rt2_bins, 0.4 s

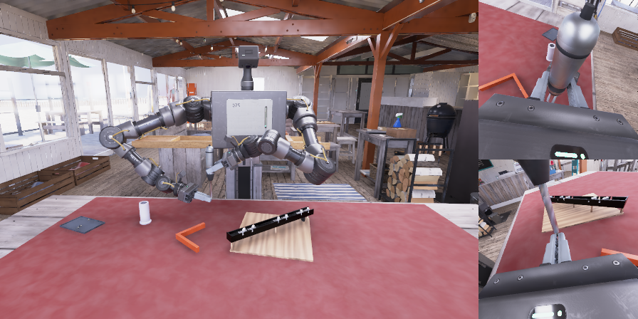R 281 -201 87, 33 91 -23, 94 -34 0, 3. L 286 -192 221, -8 -88 -47, -100 9 0, 35. Base. Camera 1359 -188 527, -96 11 -24, 11 99 0

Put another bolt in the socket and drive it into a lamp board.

0 128 128 130 128 128 128 243 128 128 128 128 128 128 254 128 128 128
